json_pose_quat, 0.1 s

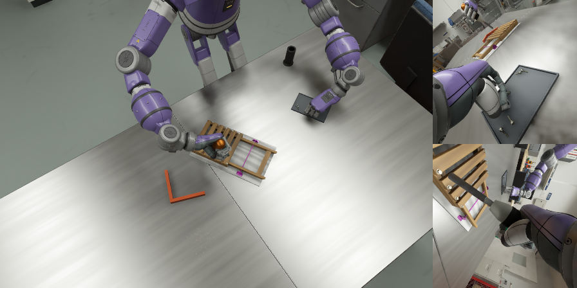R 559 -350 156, 88 23 -42, -27 96 -4, 0, tips 35 63 103, 20 36 70, 6 35 69, -9 32 63. L 519 103 0, -4 -12 -99, 1 99 -12, 0, tips 18 -41 105, 20 -52 105, 7 -45 63, -10 -43 56. Base. Camera 899 -590 1100, -39 22 -89, 55 84 -3
{"right": {"position": [0.559, -0.350, 0.156], "rotation": [0.537, -0.126, 0.832, 0.056], "gripper": 0.000, "thumb": [0.035, 0.063, 0.103], "index": [0.020, 0.036, 0.070], "middle": [0.006, 0.035, 0.069], "ring": [-0.009, 0.032, 0.063]}, "left": {"position": [0.519, 0.103, 0.000], "rotation": [0.019, -0.008, -0.998, 0.062], "gripper": 0.000, "thumb": [0.018, -0.041, 0.105], "index": [0.020, -0.052, 0.105], "middle": [0.007, -0.045, 0.063], "ring": [-0.010, -0.043, 0.056]}, "base": [0.000, 0.000, 0.000]}

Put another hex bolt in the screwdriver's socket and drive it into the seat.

{"right": {"position": [0.559, -0.350, 0.157], "rotation": [0.535, -0.126, 0.834, 0.056], "thumb": [0.033, 0.067, 0.101], "index": [0.021, 0.045, 0.055], "middle": [0.006, 0.044, 0.056], "ring": [-0.010, 0.044, 0.053]}, "left": {"position": [0.517, 0.104, 0.001], "thumb": [0.018, -0.044, 0.103], "index": [0.020, -0.050, 0.105], "ring": [-0.010, -0.042, 0.056]}}
